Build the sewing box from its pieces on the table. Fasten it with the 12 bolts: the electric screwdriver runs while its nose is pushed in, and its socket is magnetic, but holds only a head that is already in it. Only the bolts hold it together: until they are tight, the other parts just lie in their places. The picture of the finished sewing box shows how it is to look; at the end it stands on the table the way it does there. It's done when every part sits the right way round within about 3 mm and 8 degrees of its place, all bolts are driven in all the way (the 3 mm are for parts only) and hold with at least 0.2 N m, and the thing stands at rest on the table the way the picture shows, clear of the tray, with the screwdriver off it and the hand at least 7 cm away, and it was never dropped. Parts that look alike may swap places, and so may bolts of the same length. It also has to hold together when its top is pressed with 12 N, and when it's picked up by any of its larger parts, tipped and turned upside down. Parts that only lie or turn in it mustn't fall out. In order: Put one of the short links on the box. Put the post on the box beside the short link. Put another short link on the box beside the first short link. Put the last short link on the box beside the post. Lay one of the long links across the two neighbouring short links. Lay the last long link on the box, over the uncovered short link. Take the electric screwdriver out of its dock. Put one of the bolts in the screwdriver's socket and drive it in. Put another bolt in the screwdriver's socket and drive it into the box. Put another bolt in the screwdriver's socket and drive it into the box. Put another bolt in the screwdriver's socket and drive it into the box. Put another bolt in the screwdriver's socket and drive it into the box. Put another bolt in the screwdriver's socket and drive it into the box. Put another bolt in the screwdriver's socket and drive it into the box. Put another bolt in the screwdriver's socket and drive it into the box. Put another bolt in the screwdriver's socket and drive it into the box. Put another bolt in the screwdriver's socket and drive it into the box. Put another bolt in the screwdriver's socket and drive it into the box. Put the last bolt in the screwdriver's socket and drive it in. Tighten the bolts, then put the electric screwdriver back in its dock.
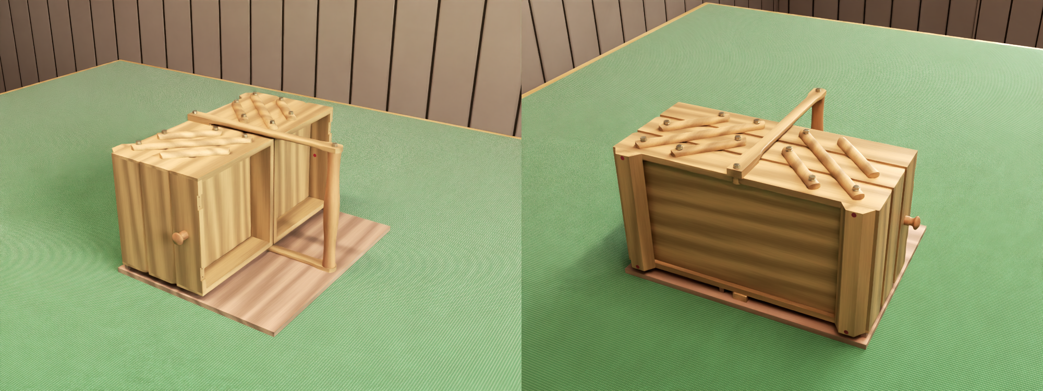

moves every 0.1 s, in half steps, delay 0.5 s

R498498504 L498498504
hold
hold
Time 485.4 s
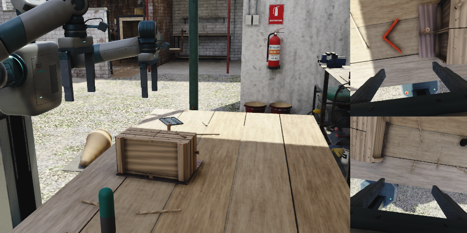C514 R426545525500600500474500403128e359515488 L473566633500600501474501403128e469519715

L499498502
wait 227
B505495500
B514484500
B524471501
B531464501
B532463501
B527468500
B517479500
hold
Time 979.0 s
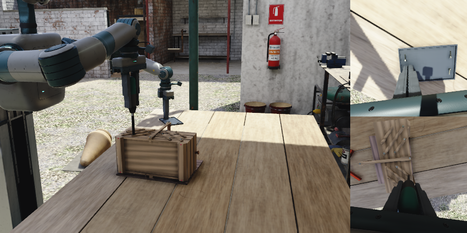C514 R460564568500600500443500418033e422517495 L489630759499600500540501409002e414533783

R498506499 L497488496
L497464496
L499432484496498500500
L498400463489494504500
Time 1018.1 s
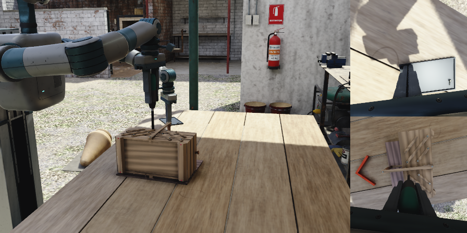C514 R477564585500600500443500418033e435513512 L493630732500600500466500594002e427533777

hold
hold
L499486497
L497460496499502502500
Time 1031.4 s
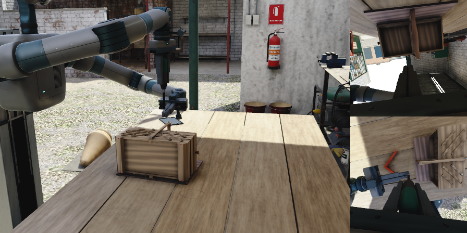C514 R488554623500600500443500418033e447501550 L488587623474507404596501473002e447570748

R495512496 L496494498498500499500
R497510496
R499508497
R500506500
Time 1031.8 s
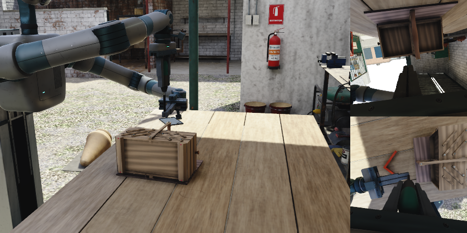C514 R488557623500600500443500418033e447502550 L488587623474508404596501474002e447571748

R499506502
R496506500
R494504499
R495502497
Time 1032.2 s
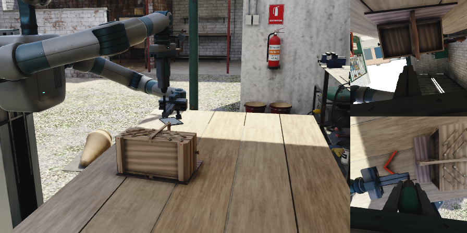C514 R488558623500600501443500418033e447503549 L488588622474508404596500474002e447571748

R497498496
R499494497
R499490497
hold
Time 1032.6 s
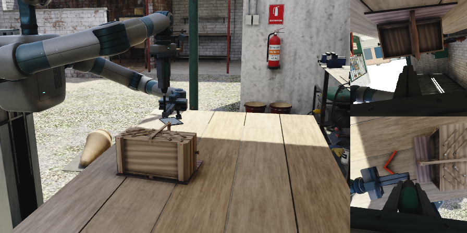C514 R488558623500600500443500418033e447503549 L488588623473508404596500473002e447571748

R496494498
hold
hold
hold
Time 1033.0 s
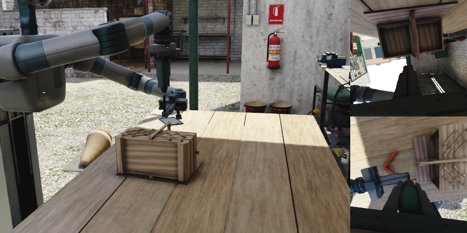C514 R488557623500600501443500418033e447502549 L488587622474508404596500474001e447571748

hold
hold
hold
hold
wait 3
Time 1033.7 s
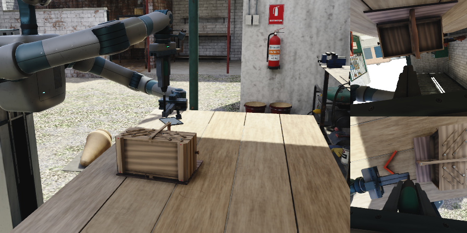C514 R488557623500600501443500418033e447502549 L488587622474507404596500474001e447571748

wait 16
L498498499500500500514
L498498499500500500508
hold
hold
L497498501
R496492498 L498498508
R494486495 L501498516e500490504
R486474482 L506496529
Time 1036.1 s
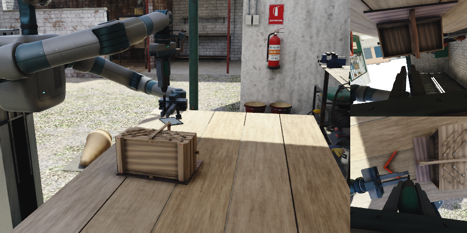C514 R488557623500600500443500418033e447502549 L488587623474507404596500474007e447571748

R472466462 L509498542504500497500
R449472431 L508506557512502490500
R430484406 L509516573521502479500
R418494389 L511526596533504469500
R414500385 L515534616542508460500
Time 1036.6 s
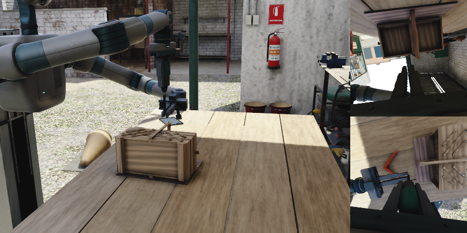C514 R488556623500600500443500418033e446501549 L488587624474507404596501474007e447570749

R414502385 L519536634546510456500
R414502385 L522540642549514455500
R415502383 L523540645550516457500
R415502383e429510385 L523538645550518457500e484438532
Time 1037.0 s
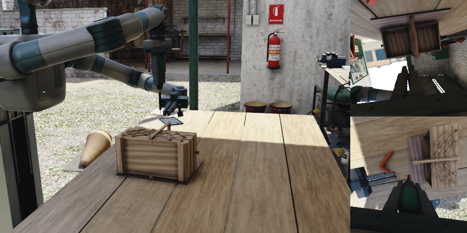C514 R481552612501600500443501418033e442500534 L490589634474515405596496473007e444564755

R415502383 L524538643551520458500
R420504394 L525536646551522460500
R436516418 L524536647552524461500
R456524445 L525536650553526464500
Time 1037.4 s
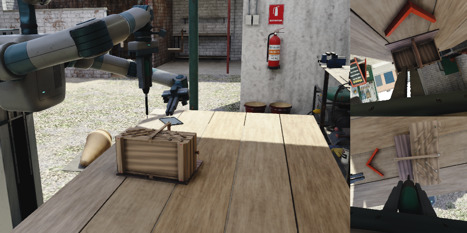C514 R467553594501600501443501418033e433502514 L494595655476544413592481465007e441552763

R476520471 L525534650554528466500
R491510487 L525532650553528468500
R495502496 L525532650554530471500
L525532650555532473500
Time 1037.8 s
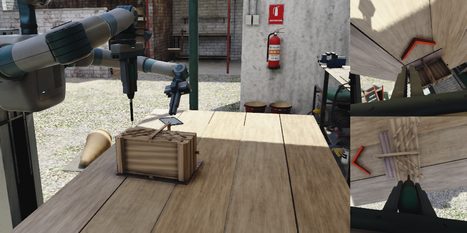C514 R455554576501600501443501418033e421504497 L498601678481570431581473449007e437544768

L525532650556532476500
L524540643553532479500
L522560624546528482500e497500501
L515578596537522487500
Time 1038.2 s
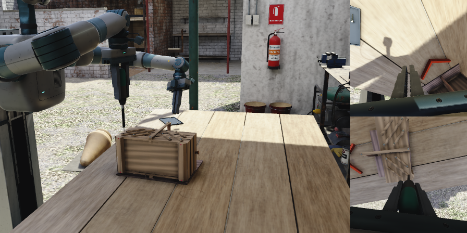C514 R451557571500600500443500418033e419506494 L503608706489591460565477428007e435540771

L509582560524514492500
L504572529513508495500
L500546509
L500520500
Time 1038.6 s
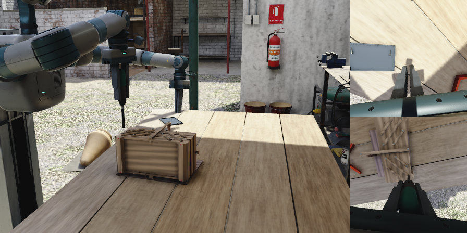C514 R451557571500600500443500418033e419506494 L507614729496599489550493414007e433538773

hold
hold
hold
hold
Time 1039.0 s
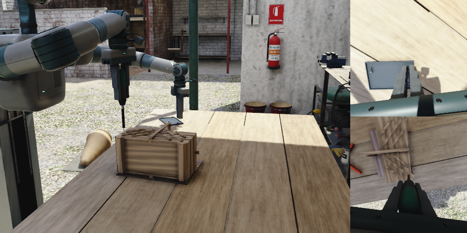C514 R451557571500600500443500418033e419506494 L509626737499600500544500410007e433541772

hold
hold
hold
hold
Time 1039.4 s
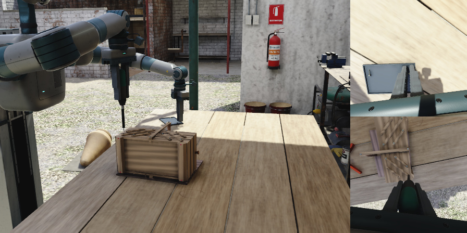C514 R451557571500600500443500418033e419506494 L509627737499600500544501410007e433541772

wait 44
R497500501 L495496502501506498500
R496504505 L493496505501514498500
R495508506 L490502506501518498500
R493508505 L490510506500518500500
L492512503500512500500
hold
R497498501 L496502503
L496500505
L495500506
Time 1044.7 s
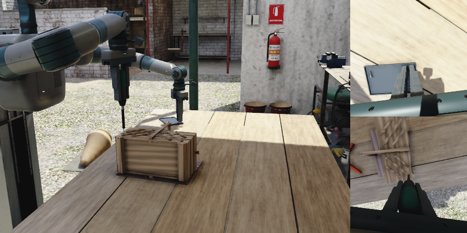C514 R450559572500600500443500418033e419507494 L508628738500600501537501407007e432541772

L494502508
L494502508
L494500508
L495494506
